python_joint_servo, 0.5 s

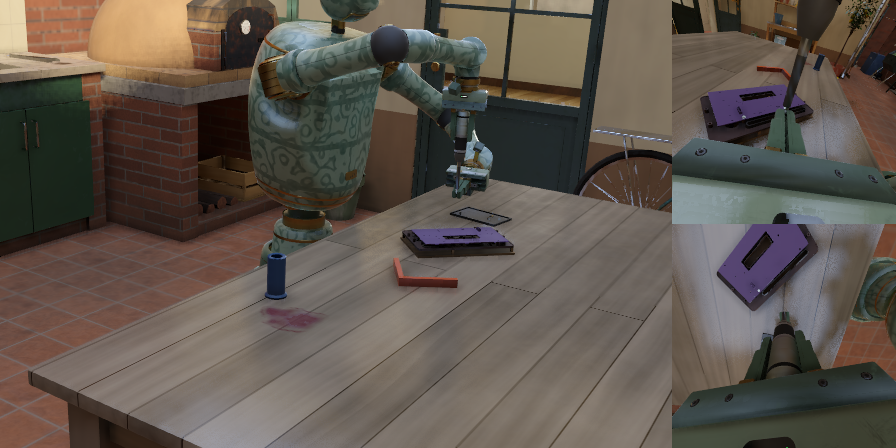R joints 121 3 -102 87 -99 98 -58, 457 45 262, 1 0 -100, -95 -31 -1, 31. L joints 49 49 -71 102 -46 33 -103, 456 56 105, 15 -96 -21, -99 -15 -1, 2. Torso joints 279. Base. Camera 1324 -1947 692, -50 81 -30, 84 54 5
right.servo_j([2.104, 0.060, -1.775, 1.514, -1.722, 1.709, -1.013])
right.gripper.move(0.031)
left.servo_j([0.863, 0.855, -1.231, 1.784, -0.808, 0.583, -1.798])
left.gripper.move(0.002)
torso.move(0.279)
base.move(0.000, 0.000, 0.000)

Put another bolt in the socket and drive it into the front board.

right.servo_j([2.118, 0.058, -1.791, 1.512, -1.695, 1.691, -1.529])
right.gripper.move(0.021)
left.servo_j([0.870, 0.859, -1.233, 1.792, -0.809, 0.578, -1.784])
left.gripper.move(0.000)
